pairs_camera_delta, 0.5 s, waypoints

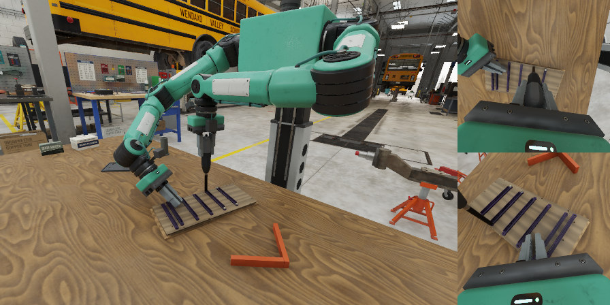R -164 154 646, 67 74 10, -20 31 -93, 8. L -76 -3 687, -4 94 33, 83 -15 54, 30. Base. Camera 1155, 4 -94 -33

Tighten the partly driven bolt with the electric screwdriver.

R: position x=+0 y=+3 z=+1 rotation rx=-0.1 ry=+0.0 rz=+0.2 grip=+1 | L: position x=+4 y=-26 z=-14 rotation rx=+0.0 ry=+0.2 rz=-0.1 grip=-10 | base forward=+0 left=+0 turn_left=+0.0
